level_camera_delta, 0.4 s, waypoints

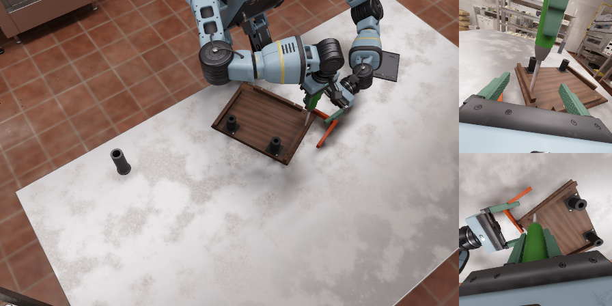R 276 1013 758, -2 100 4, -81 0 -58, 33. L 311 1106 782, -80 17 -57, -58 0 82, 100. Base. Camera 1961, 1 88 48, 100 -1 0

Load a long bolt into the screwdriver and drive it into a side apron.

R499504500500500501467 L500500500 B500500500
